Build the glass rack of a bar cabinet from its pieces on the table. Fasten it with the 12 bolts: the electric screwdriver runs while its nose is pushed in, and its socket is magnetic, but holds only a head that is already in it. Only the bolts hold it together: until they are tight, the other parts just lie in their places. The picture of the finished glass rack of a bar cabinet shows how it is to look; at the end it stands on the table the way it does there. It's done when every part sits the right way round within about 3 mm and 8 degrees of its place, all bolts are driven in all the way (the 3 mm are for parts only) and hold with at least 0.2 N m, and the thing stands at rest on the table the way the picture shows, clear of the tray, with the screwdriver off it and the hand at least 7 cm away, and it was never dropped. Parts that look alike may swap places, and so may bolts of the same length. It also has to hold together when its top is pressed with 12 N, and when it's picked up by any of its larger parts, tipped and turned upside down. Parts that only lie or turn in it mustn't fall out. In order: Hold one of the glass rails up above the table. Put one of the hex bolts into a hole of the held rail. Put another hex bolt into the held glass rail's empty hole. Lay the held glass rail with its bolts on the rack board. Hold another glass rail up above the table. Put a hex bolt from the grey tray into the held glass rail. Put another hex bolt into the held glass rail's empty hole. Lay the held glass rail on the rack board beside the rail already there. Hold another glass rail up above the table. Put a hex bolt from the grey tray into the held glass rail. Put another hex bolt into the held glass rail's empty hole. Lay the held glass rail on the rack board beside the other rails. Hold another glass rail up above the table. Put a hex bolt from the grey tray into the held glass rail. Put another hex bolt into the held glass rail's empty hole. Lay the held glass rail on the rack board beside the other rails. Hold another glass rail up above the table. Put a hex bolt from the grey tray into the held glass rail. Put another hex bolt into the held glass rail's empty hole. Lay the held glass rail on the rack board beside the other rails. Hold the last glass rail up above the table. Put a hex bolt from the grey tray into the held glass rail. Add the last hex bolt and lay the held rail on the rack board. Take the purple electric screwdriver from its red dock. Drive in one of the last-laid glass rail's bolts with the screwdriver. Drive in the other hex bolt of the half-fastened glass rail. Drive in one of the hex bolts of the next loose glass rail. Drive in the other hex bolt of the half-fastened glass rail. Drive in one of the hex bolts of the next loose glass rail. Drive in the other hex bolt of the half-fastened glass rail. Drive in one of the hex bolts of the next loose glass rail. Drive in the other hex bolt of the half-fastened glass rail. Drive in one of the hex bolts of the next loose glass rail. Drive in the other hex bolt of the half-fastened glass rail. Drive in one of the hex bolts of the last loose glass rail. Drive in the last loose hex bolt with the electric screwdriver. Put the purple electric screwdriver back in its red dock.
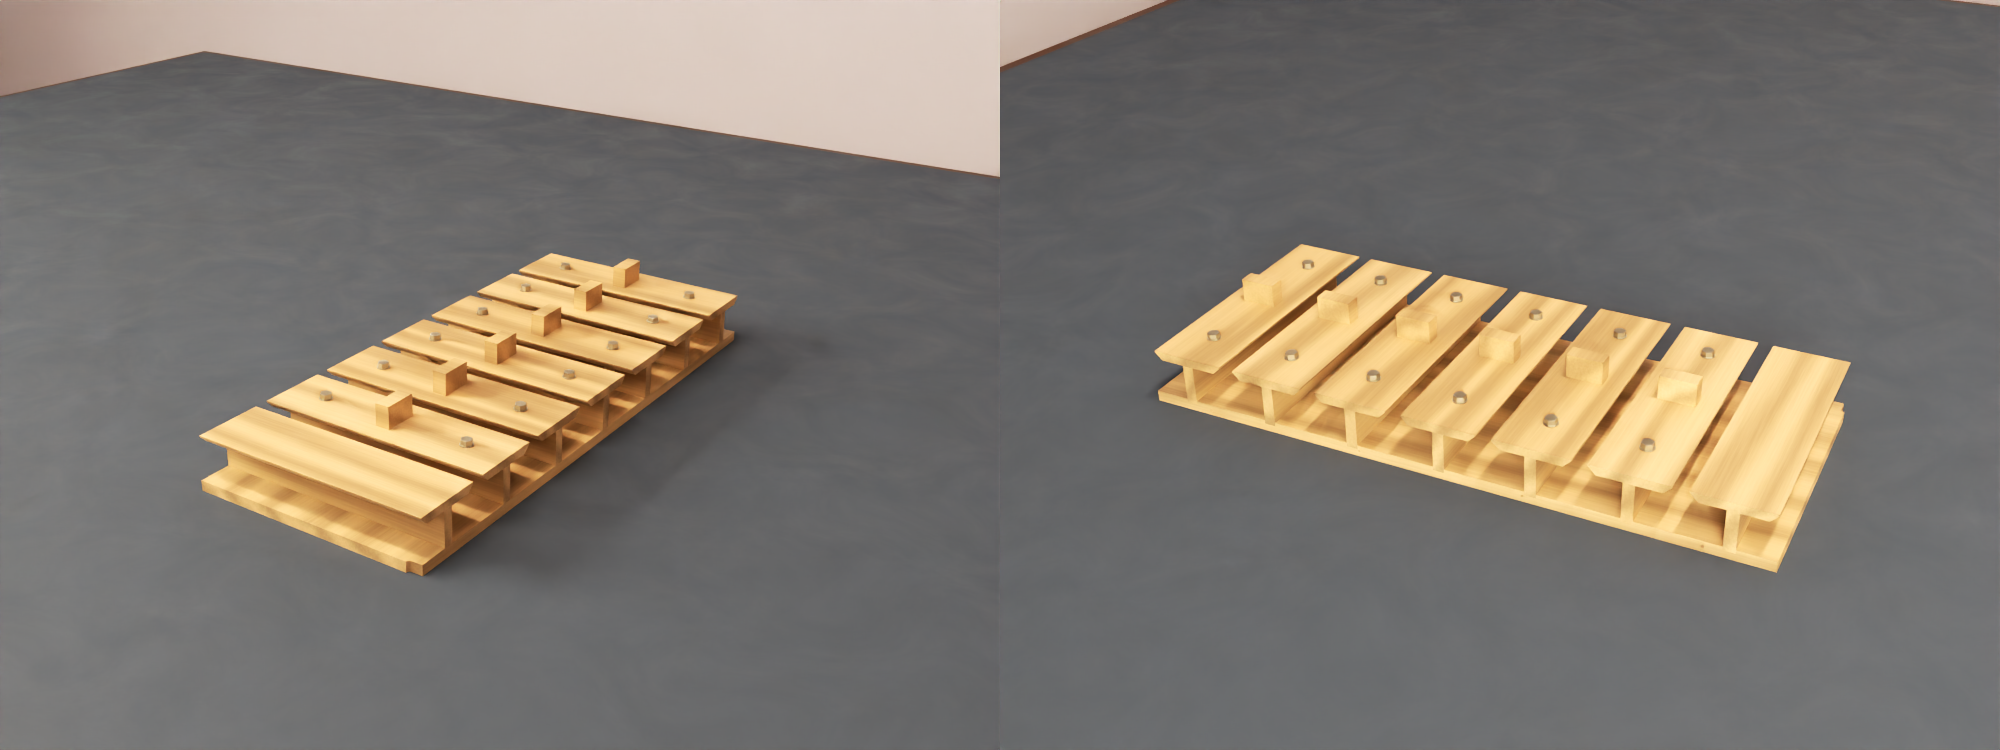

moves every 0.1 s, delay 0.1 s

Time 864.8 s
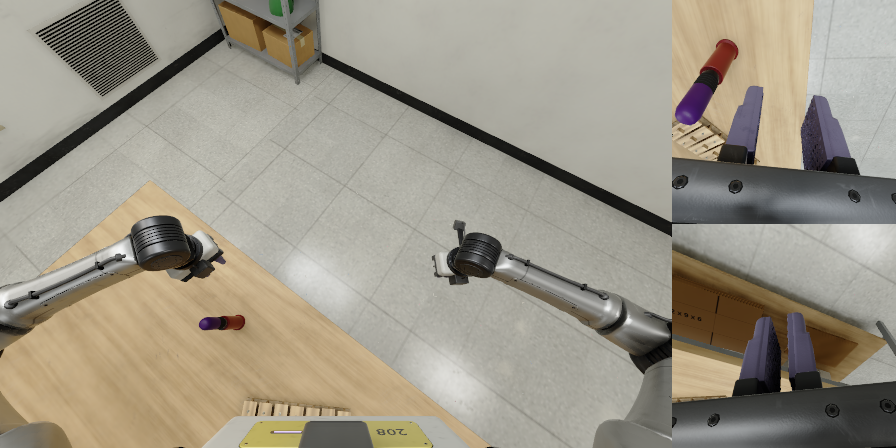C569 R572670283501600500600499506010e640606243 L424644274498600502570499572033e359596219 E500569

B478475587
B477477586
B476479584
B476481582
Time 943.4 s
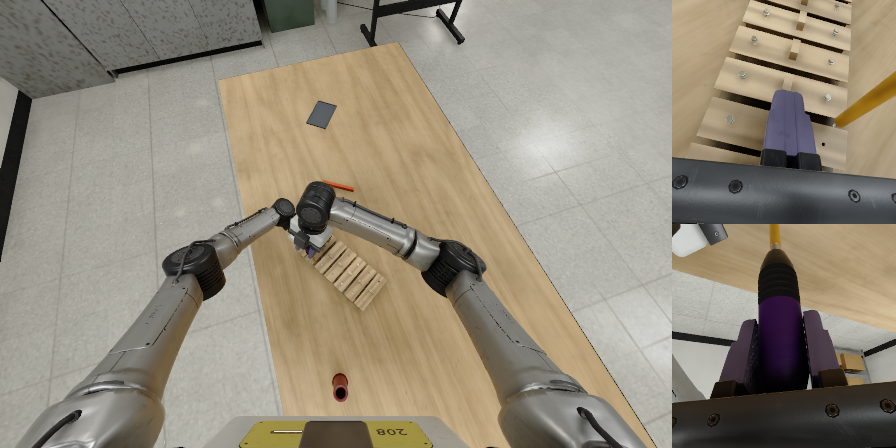C569 R484660292480593470583499444032e566631274 L492700304574542447442500419000e427631271 E500569

R499489501 L500495501
R499492501 L501497500
L501498500
L500500500500502500518
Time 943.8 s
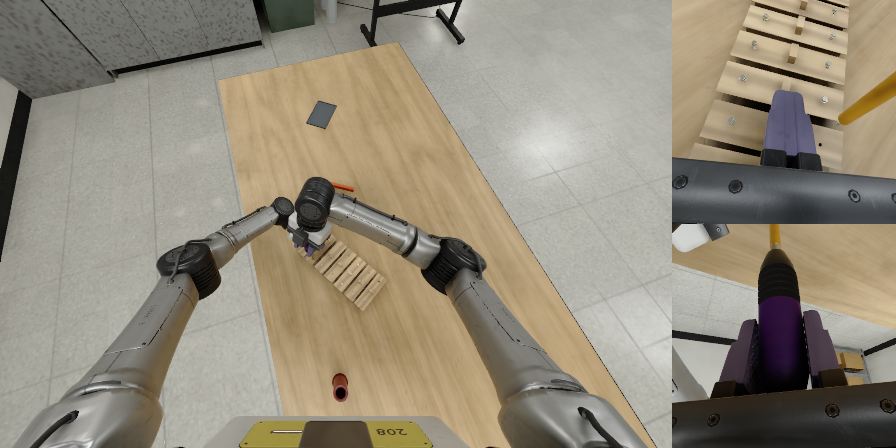C569 R483656293480593470583499444032e566630275 L492699305574542447442500419000e425631272 E500569

L500501500500507500500
L500501500500511500500
L501500500500508500500
hold
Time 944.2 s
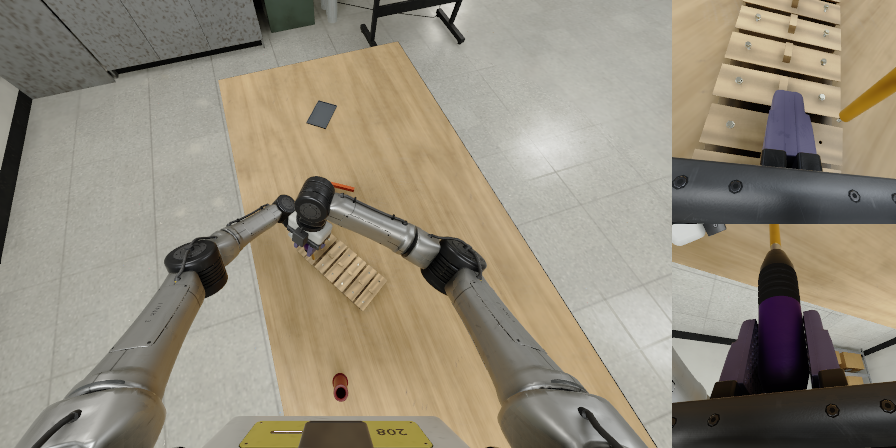C569 R484656293480593470583499444032e566630275 L492699305568542440434500425001e432630274 E500569

hold
hold
hold
L500500501
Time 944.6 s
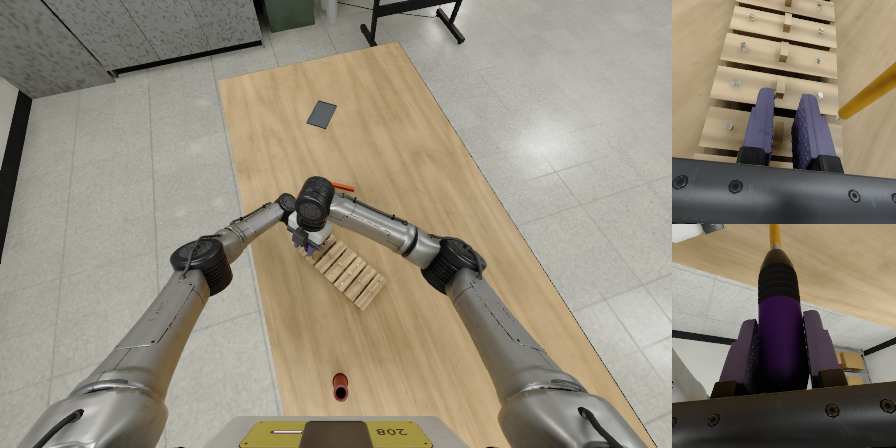C569 R484657293480593470583499444032e566630275 L492699305567542439433500426018e432630274 E500569

hold
hold
hold
hold
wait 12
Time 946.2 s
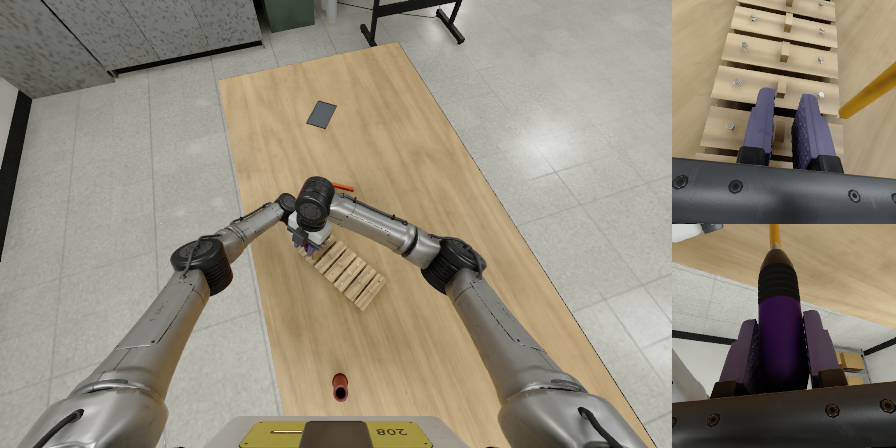C569 R483657293480593470583499444032e566630275 L491699305567542439433500426018e432630274 E500569

hold
hold
hold
hold
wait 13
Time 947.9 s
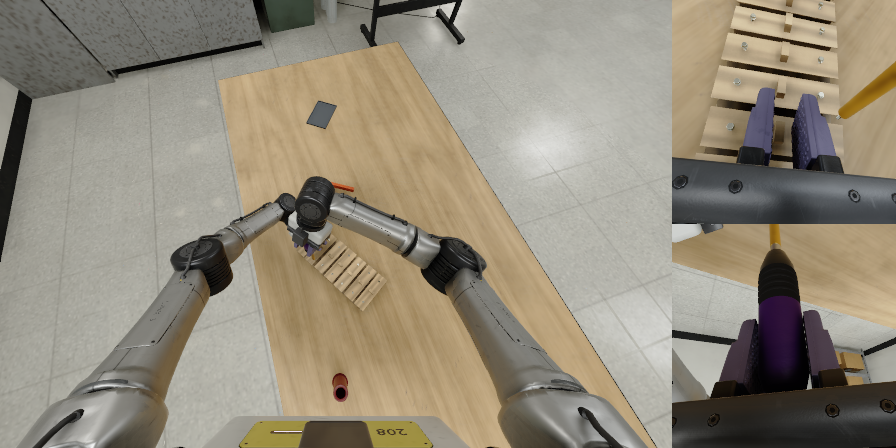C569 R483657293480593470583499444032e566630275 L491699305567542439433500426018e432630274 E500569

hold
hold
hold
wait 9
L500501500
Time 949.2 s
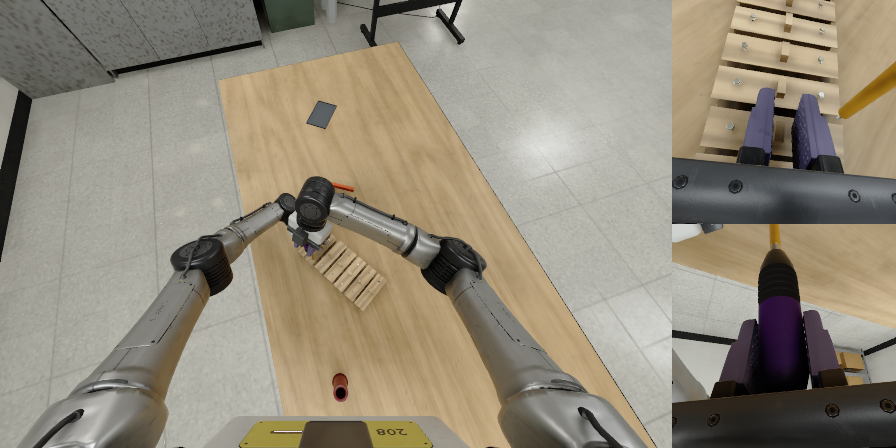C569 R483657293480593470583499444032e566630275 L491699305567542439433500426018e432630274 E500569

L501503499
L501505499499500499500
L501506499
L500506499500500500500
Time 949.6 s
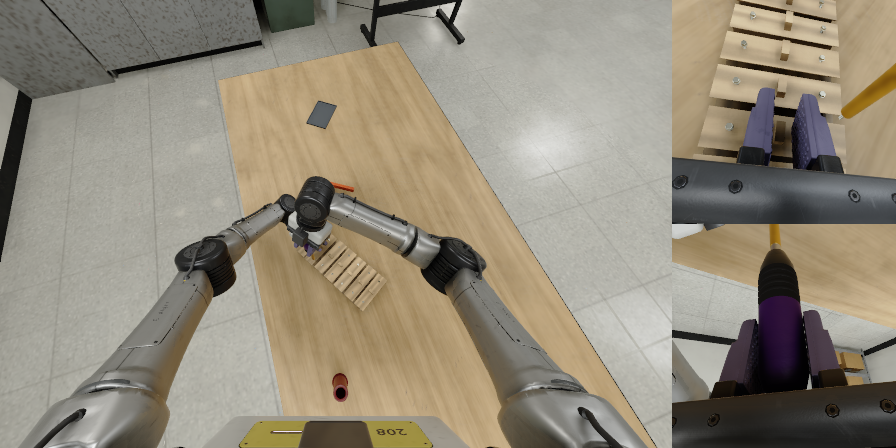C569 R483657293480593470583499444032e566630275 L492701304568541439433500426018e435631273 E500569

L500505499
L499505500
L500504500
L501503500500500500482
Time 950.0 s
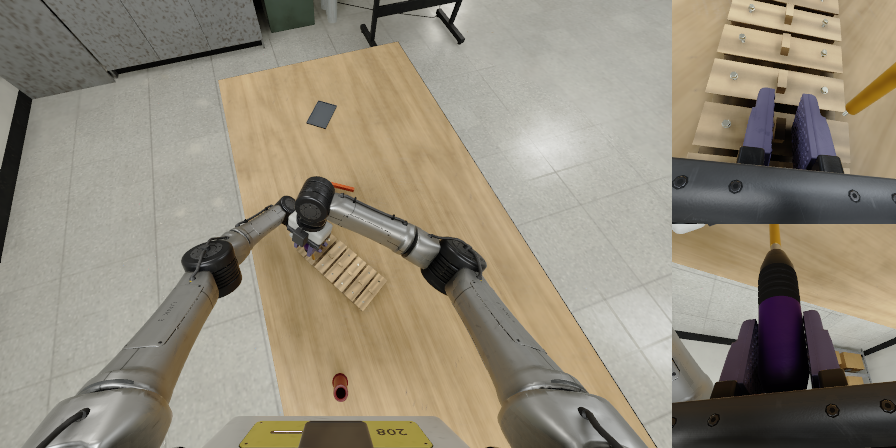C569 R483657293480593470583499444032e566630275 L492703304567542439433500426018e438631273 E500569

hold
hold
hold
hold
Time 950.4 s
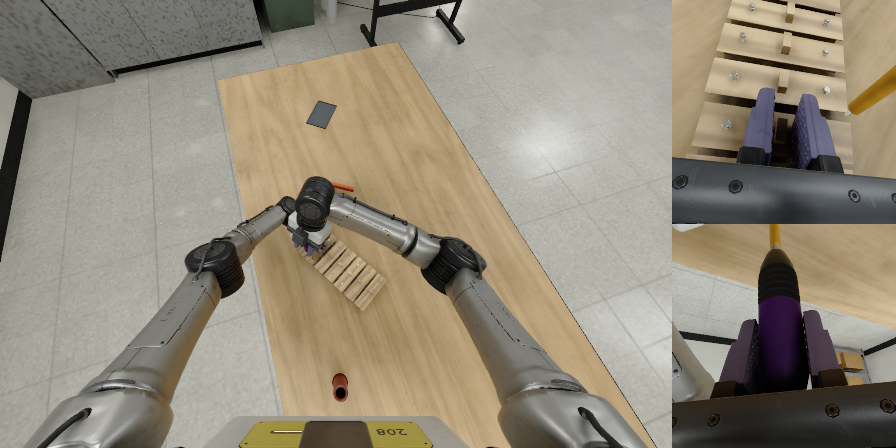C569 R483657293480593470583499444032e566630275 L492703304567542439433500426011e438632273 E500569

hold
hold
hold
hold
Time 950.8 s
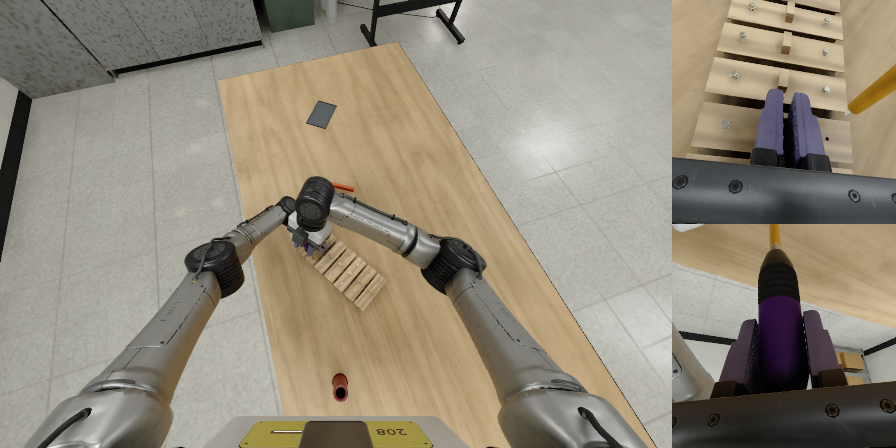C569 R483657293480593470583499444032e566630275 L492703304567542439433500426006e438632273 E500569

hold
hold
hold
hold
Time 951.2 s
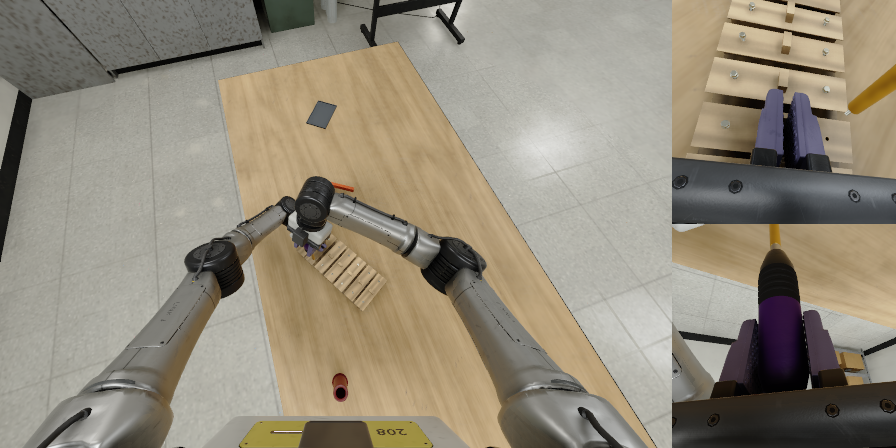C569 R483657293480593470583499444032e566630275 L492703304567542439433500426006e438632273 E500569

Le507516485
hold
hold
hold
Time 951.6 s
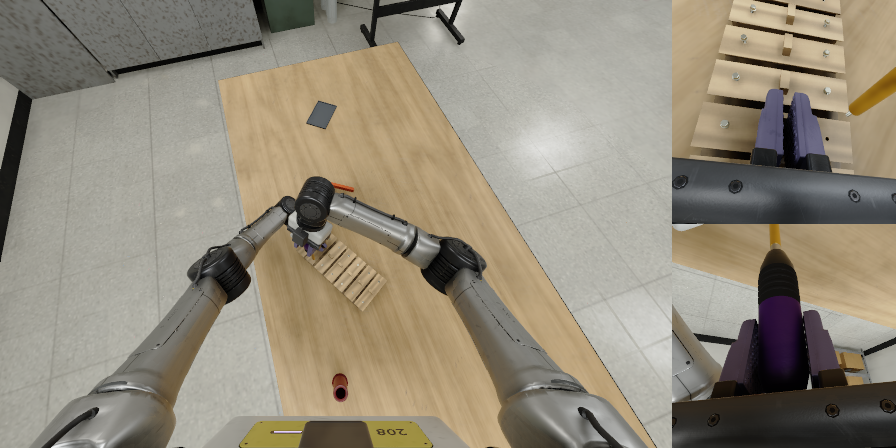C569 R484657292480593470583499444032e566630274 L492703304568542439433500426006e440636269 E500569

hold
hold
hold
hold
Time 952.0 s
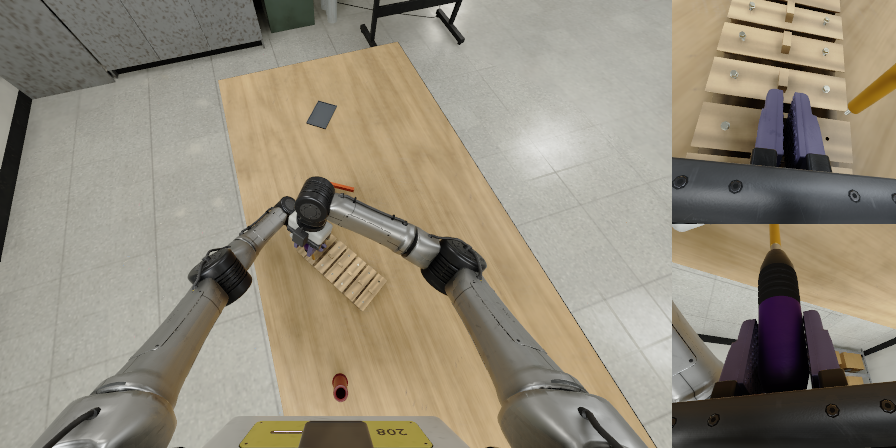C569 R483657293480593470583499444032e566630274 L492703304567542439433500426006e440636269 E500569

hold
hold
hold
hold
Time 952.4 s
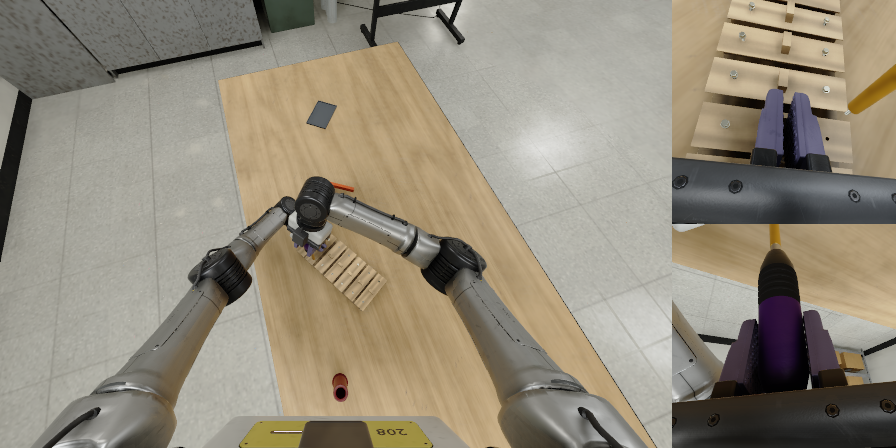C569 R483657293480593470583499444032e566630274 L492703304567542439433500426006e440636269 E500569

hold
hold
hold
hold
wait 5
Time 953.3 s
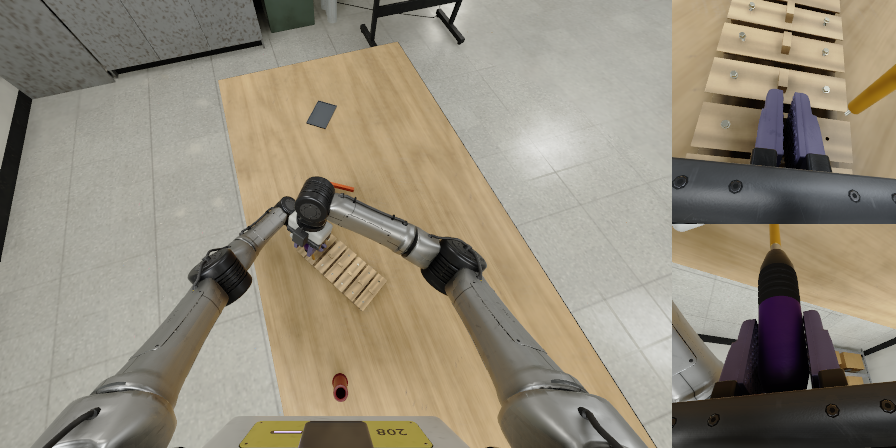C569 R483657293480593470583499444032e566630274 L492703304567542439433500426006e440636269 E500569

hold
hold
hold
hold
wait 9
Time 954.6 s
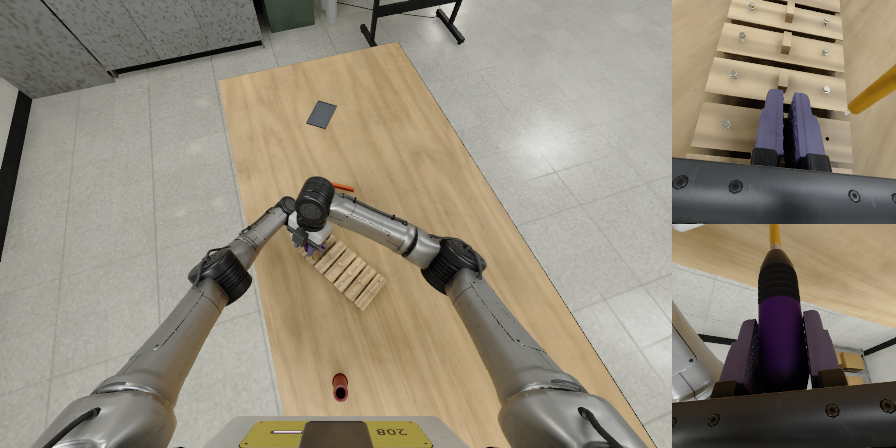C569 R483657293480593470583499444032e566630274 L492703304567542439433500426006e440636269 E500569

hold
hold
hold
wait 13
L500499500
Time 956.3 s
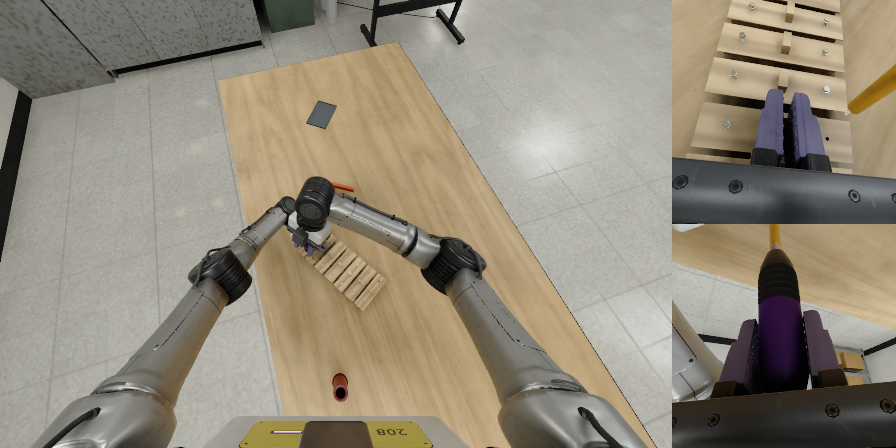C569 R483657293480593470583499444032e566630274 L492703304567542439433500426006e440636269 E500569

L500498500
L500498500
L500498500
L500498501
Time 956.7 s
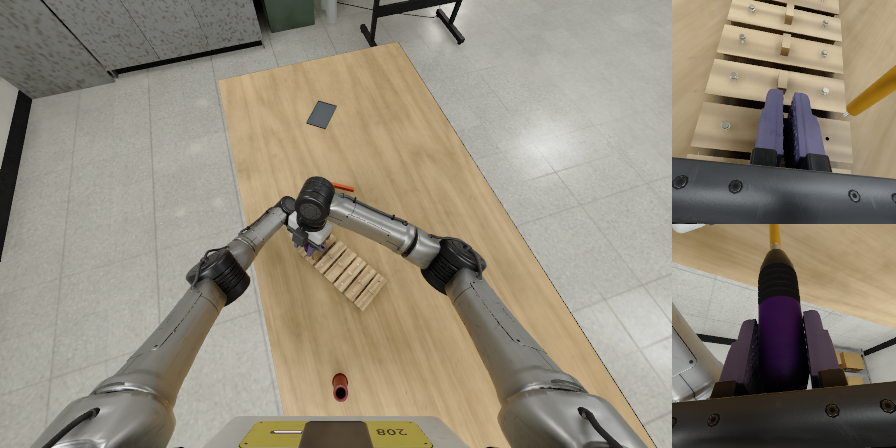C569 R483657293480593470583499444032e566630274 L492703304567542439433500426006e439636269 E500569

L499498501
L500497500
L500498500
L500499500
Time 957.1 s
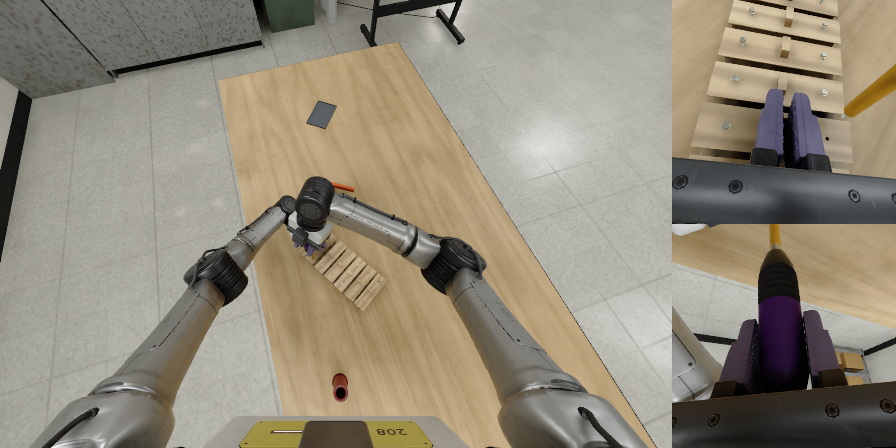C569 R483657293480593470583499444032e566630274 L492702304567542439433500426006e437636269 E500569

hold
hold
hold
Le506507493
hold
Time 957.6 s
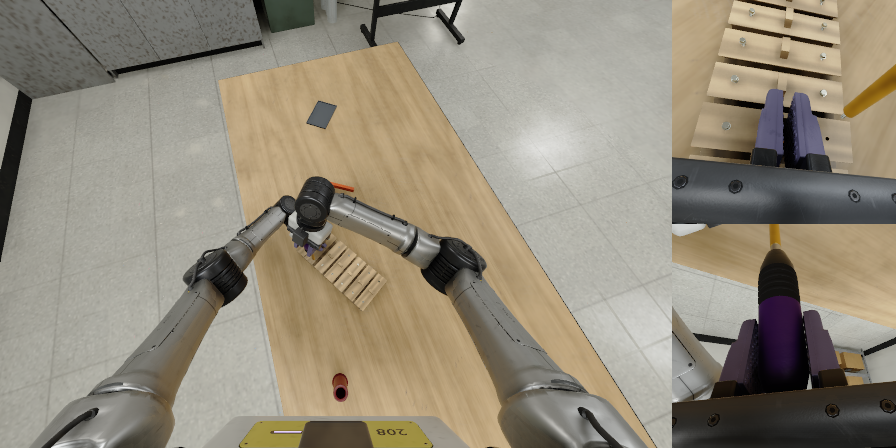C569 R483657293480593470583499444032e566630274 L492701304567542439433500426006e438637268 E500569

hold
hold
hold
hold
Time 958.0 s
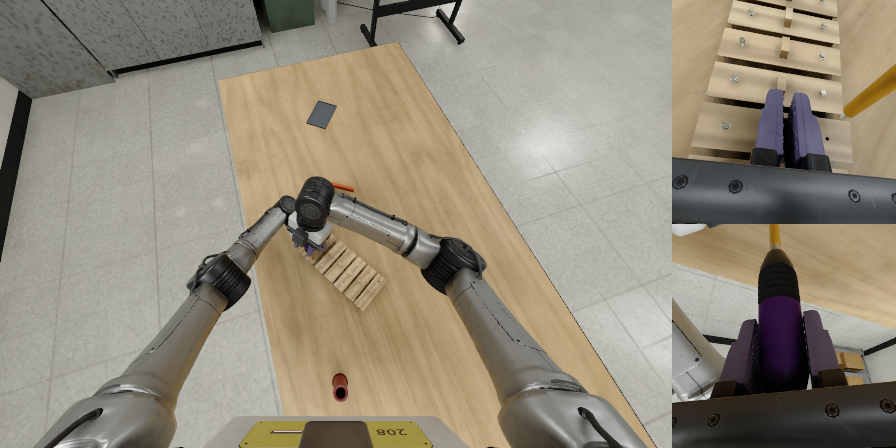C569 R483657293480593470583499444032e566630275 L492701304567542439433500426006e439638267 E500569

hold
hold
hold
hold
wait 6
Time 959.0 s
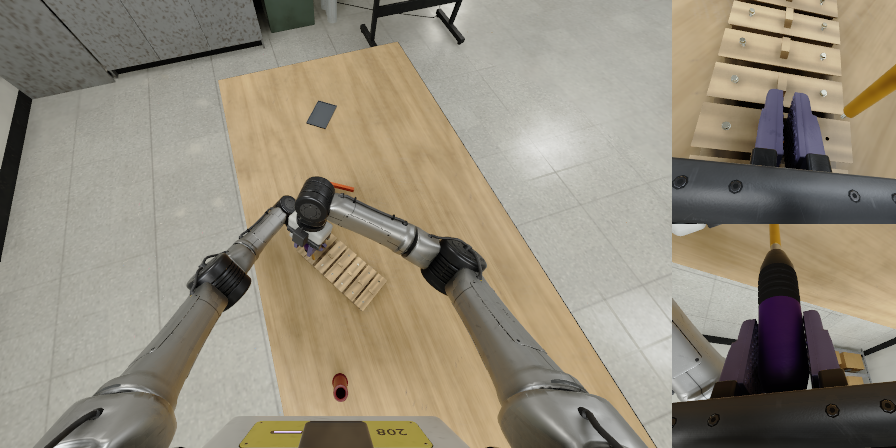C569 R483657293480593470583499444032e566630274 L492701304567542439433500426006e439638267 E500569

hold
hold
hold
hold
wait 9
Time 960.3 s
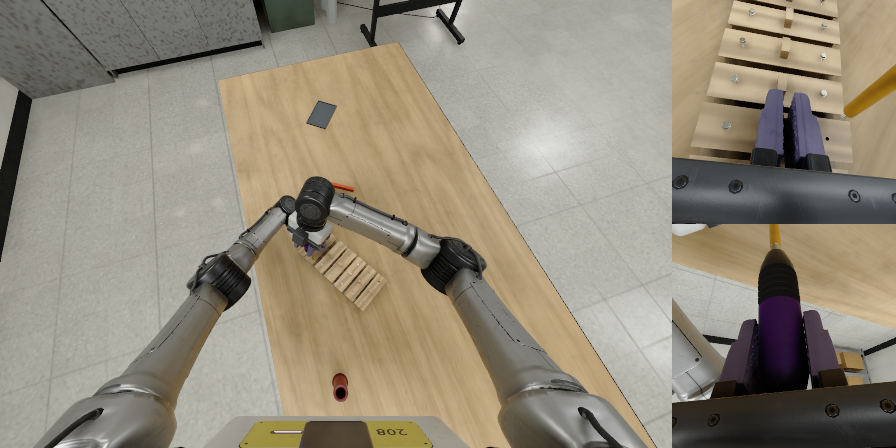C569 R483657293480593470583499444032e566630274 L492701304567542439433500426006e439638267 E500569

hold
hold
hold
hold
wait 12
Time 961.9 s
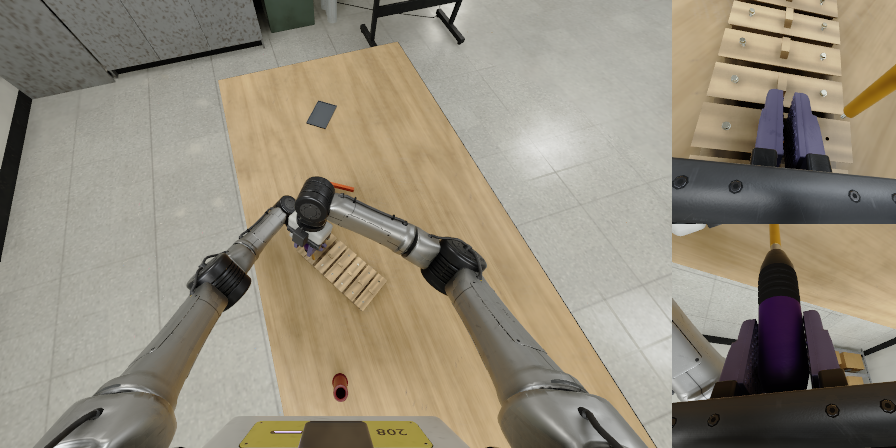C569 R483657293480593470583499444032e566630274 L492701304567542439433500426006e439638267 E500569

hold
hold
hold
hold
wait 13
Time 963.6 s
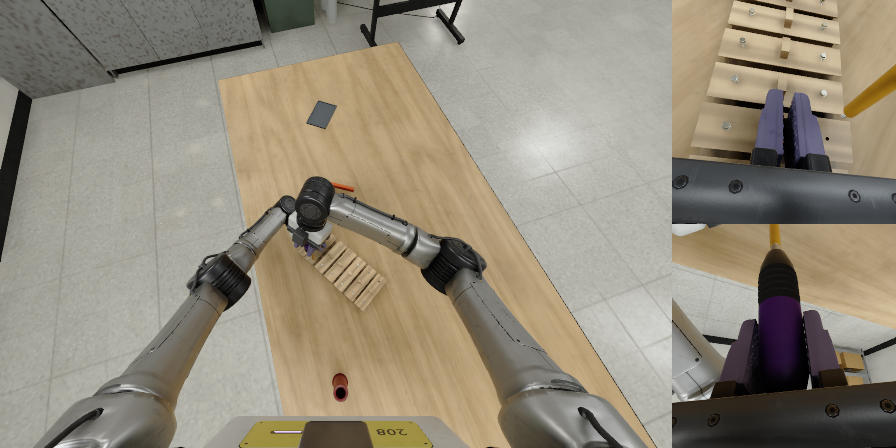C569 R483657293480593470583499444032e566630274 L492701304567542439433500426006e439638267 E500569

hold
hold
hold
hold
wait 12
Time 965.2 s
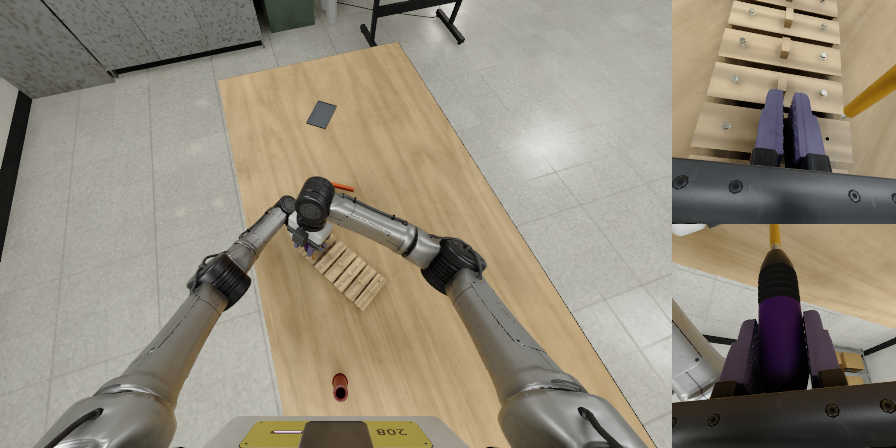C569 R483657293480593470583499444032e566630274 L492701304567542439433500426006e439638267 E500569

hold
hold
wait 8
L501500500
L501500499501500500500
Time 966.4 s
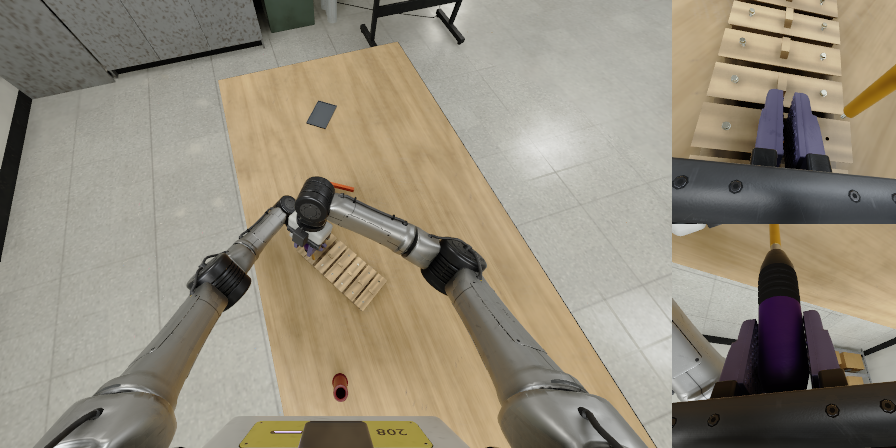C569 R483657293480593470583499444032e566630274 L492701304567542439433500426006e439638267 E500569

L502499499
hold
L500500500
hold
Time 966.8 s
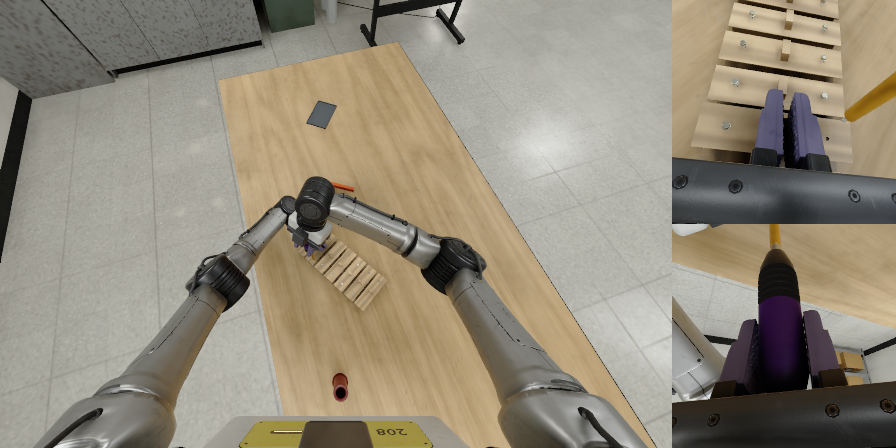C569 R483657293480593470583499444032e566630275 L492701304567542439433501426006e438638266 E500569

hold
Le503503497
hold
hold
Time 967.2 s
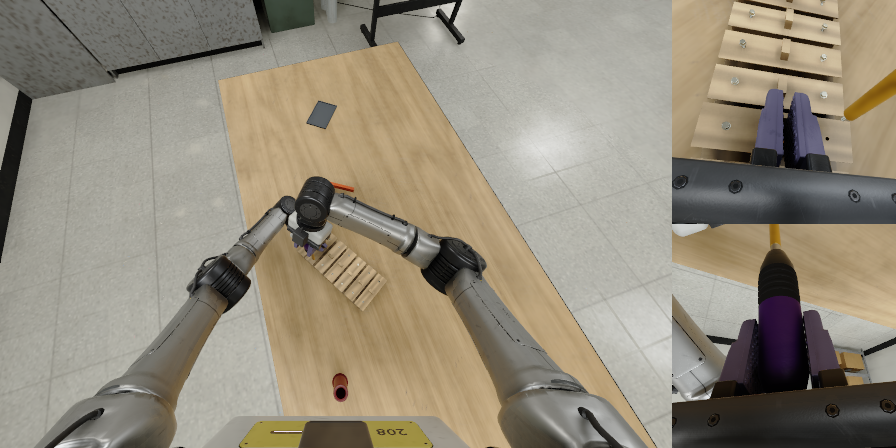C569 R483657293480593470583499444032e566630274 L492701304567542439433501426006e439639266 E500569

hold
hold
hold
hold
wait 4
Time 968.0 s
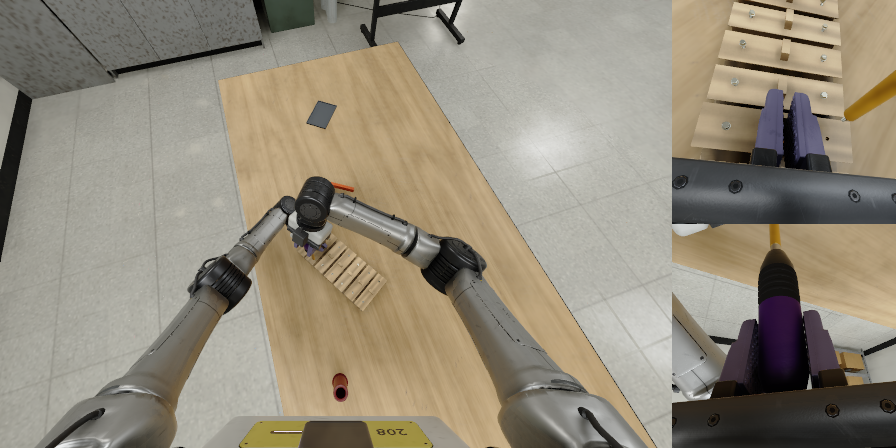C569 R483657293480593470583499444032e566630274 L492701304567542439433501426006e439639266 E500569

hold
hold
hold
hold
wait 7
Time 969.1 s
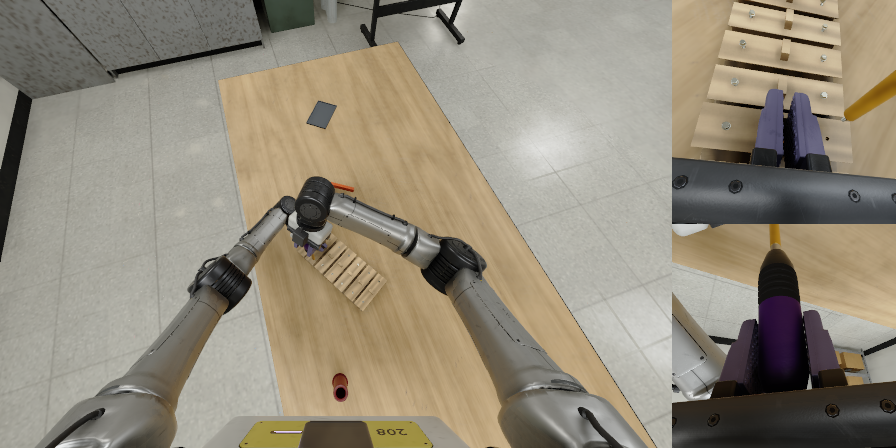C569 R483657293480593470583499444032e566630274 L492701304567542439433501426006e439639266 E500569

hold
hold
hold
hold
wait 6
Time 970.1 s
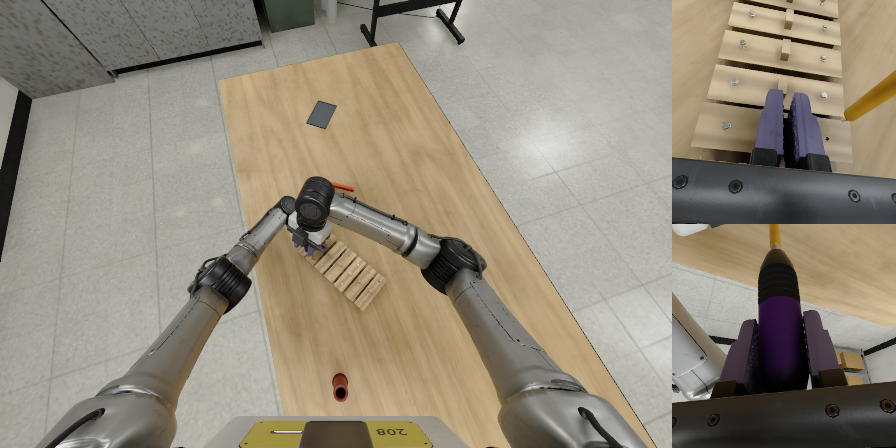C569 R483657293480593470583499444032e566630274 L492701304567542439433501426006e439639266 E500569

hold
L500499501500499500500
hold
hold
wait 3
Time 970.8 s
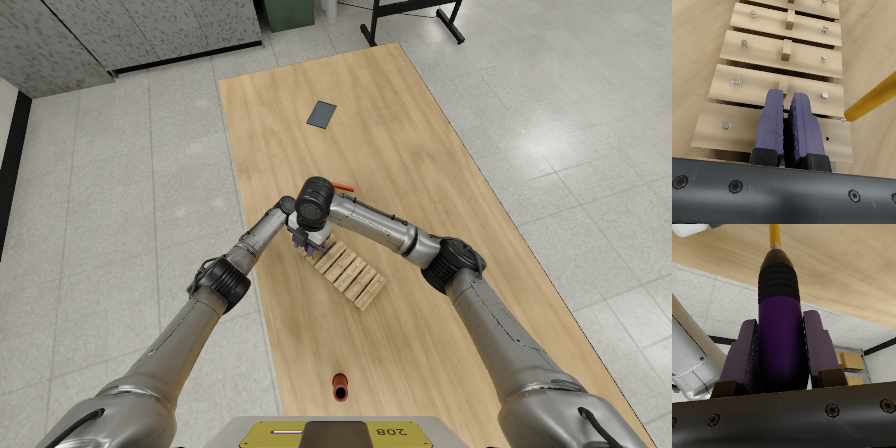C569 R483657293480593470583499444032e566630274 L492701304568542440434501425006e438639265 E500569

hold
hold
hold
hold
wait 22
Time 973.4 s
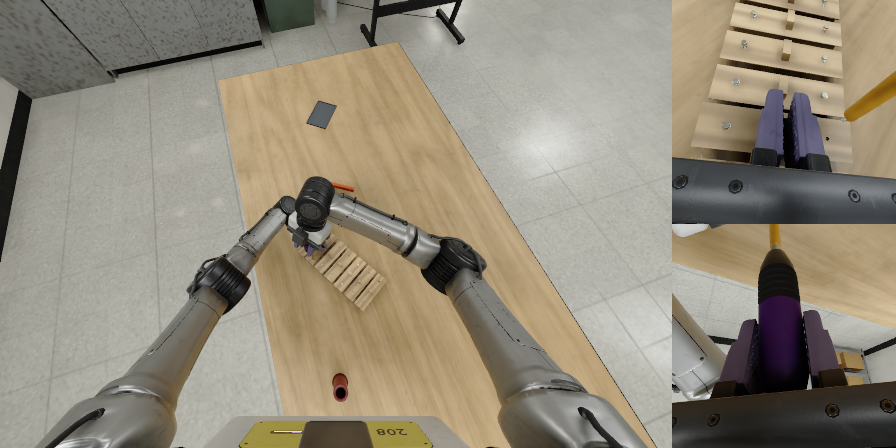C569 R483657293480593470583499444032e566630274 L492701304568542440434501425006e438639265 E500569

hold
hold
hold
hold
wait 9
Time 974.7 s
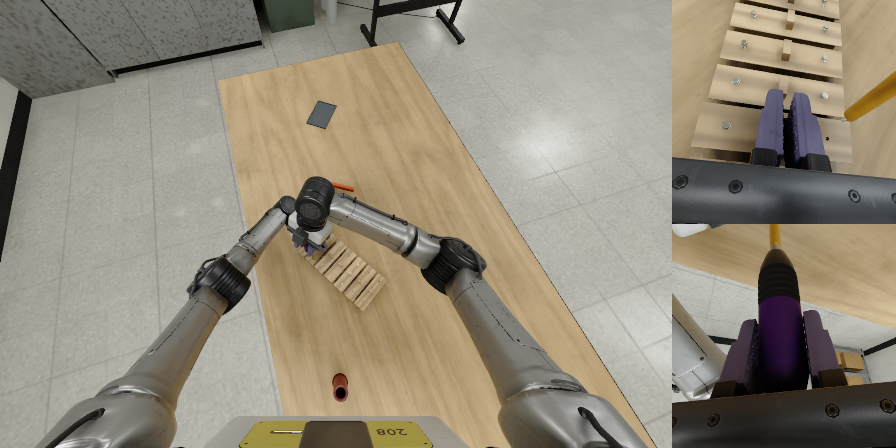C569 R483657293480593470583499444032e566630274 L492701304568542440434501425006e438639265 E500569

hold
hold
hold
hold
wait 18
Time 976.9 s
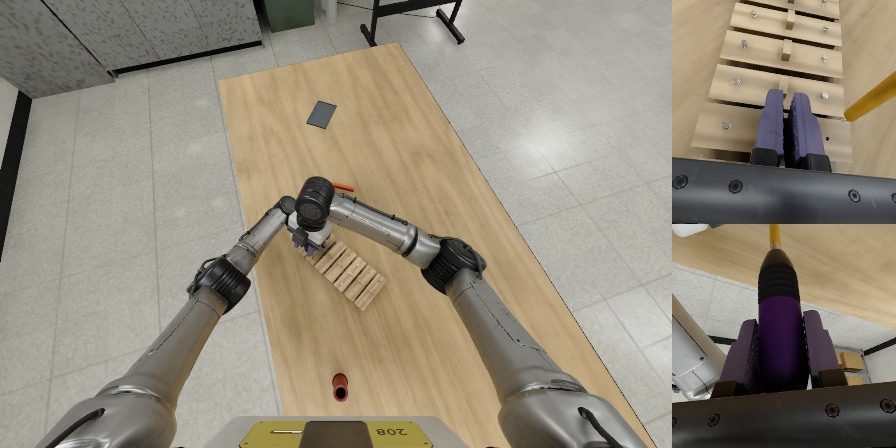C569 R483657293480593470583499444032e566630274 L492701304568542440434501425006e438639265 E500569

hold
L500501500
L500502500
L500502500
L500502500
L500503500
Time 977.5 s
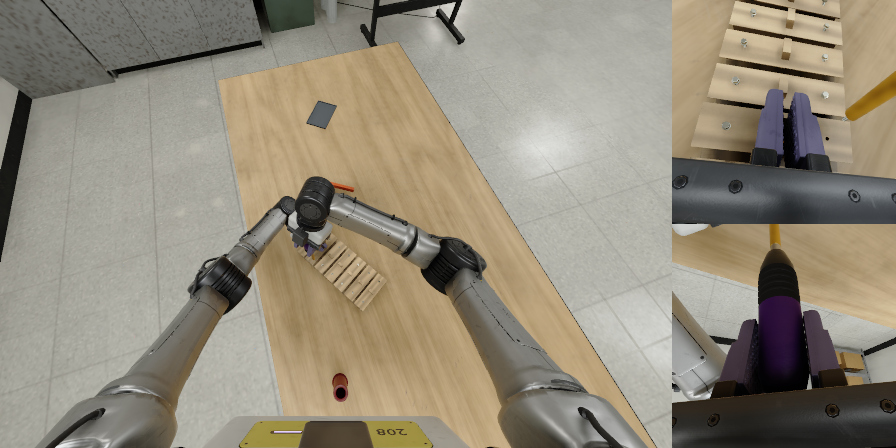C569 R483657293480593470583499444032e566630274 L492702304568542440434501425006e439639266 E500569

L500503500
L500502501
L500502501500500501514
L500502500500500501507
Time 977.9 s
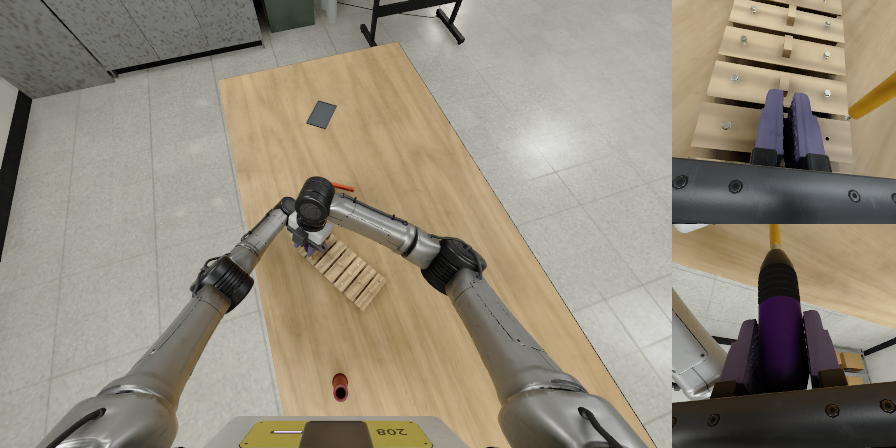C569 R483657293480593470583499444032e566630274 L492703304568542440434501425006e441638266 E500569

hold
hold
hold
hold
